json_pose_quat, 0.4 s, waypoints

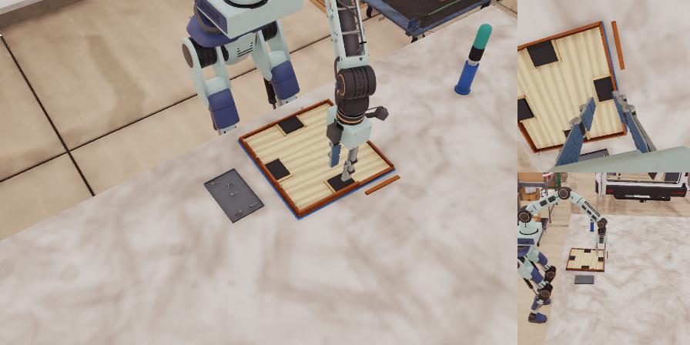R 622 -105 78, -1 0 -100, 100 -5 -1, 41. Base. Camera 1214 -738 1099, -53 34 -78, 56 83 -1
{"arm": {"position": [0.622, -0.105, 0.078], "rotation": [0.003, -0.723, -0.691, 0.005], "gripper": 0.041}, "base": [0.000, 0.000, 0.000]}

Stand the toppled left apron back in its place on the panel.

{"arm": {"position": [0.684, -0.019, 0.052], "rotation": [0.001, -0.727, -0.687, 0.001], "gripper": 0.034}}
